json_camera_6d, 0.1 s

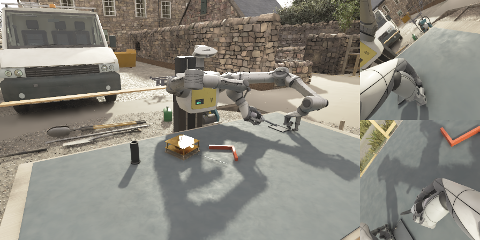R 490 -5 1356, 89 40 24, -26 85 -46, 20, tips 15 27 134, 26 64 136, 7 63 135, -11 47 60. L 719 61 1440, 0 94 34, 42 30 -85, 1, tips 18 -38 122, 19 -64 124, 7 -47 80, -11 -44 71. Base. Camera 549, -1 -94 -33
{"right": {"position": [0.490, -0.005, 1.356], "rotation": [0.382, -0.341, -0.859, -0.264, 0.850, -0.455], "gripper": 0.020, "thumb": [0.015, 0.027, 0.134], "index": [0.026, 0.064, 0.136], "middle": [0.007, 0.063, 0.135], "ring": [-0.011, 0.047, 0.060]}, "left": {"position": [0.719, 0.061, 1.440], "rotation": [0.905, -0.142, 0.400, 0.424, 0.304, -0.853], "gripper": 0.001, "thumb": [0.018, -0.038, 0.122], "index": [0.019, -0.064, 0.124], "middle": [0.007, -0.047, 0.080], "ring": [-0.011, -0.044, 0.071]}, "base": [0.000, 0.000, 0.000]}

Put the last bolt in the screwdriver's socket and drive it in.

{"right": {"position": [0.524, 0.002, 1.372], "rotation": [0.462, -0.423, -0.779, -0.064, 0.861, -0.505], "gripper": 0.005, "thumb": [0.006, 0.054, 0.125], "index": [0.023, 0.047, 0.129], "middle": [0.007, 0.056, 0.132], "ring": [-0.011, 0.046, 0.060]}, "left": {"position": [0.719, 0.061, 1.440], "rotation": [0.905, -0.143, 0.400, 0.425, 0.304, -0.853], "gripper": 0.001, "thumb": [0.017, -0.038, 0.122], "index": [0.019, -0.063, 0.123], "middle": [0.006, -0.047, 0.080], "ring": [-0.011, -0.044, 0.071]}, "base": [0.000, 0.000, 0.000]}
